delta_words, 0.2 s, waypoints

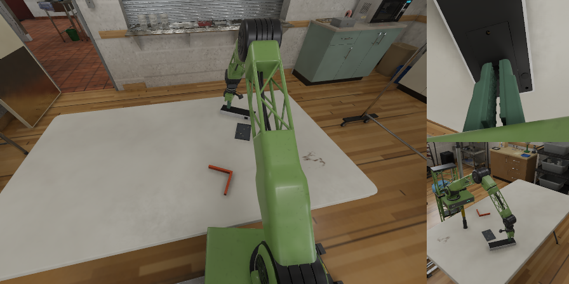R 112 709 977, -3 100 1, -35 0 -94, 7. Base. Head 2 48. Camera 747, 0 74 67, 100 0 0

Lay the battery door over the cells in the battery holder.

R down 1 tipnear 1 tipright 1 close 6 B500500500
